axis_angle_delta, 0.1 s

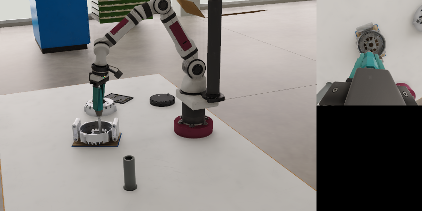R 404 -49 928, 11 -11 -99, -73 -68 0, 31. Camera 748 1583 1561, -32 -87 -36, -93 36 -2

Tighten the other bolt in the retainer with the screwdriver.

position: 0.0 0.0 -0.5; rotation: 0.31 -0.75 0.58 0.1; gripper: 0.0
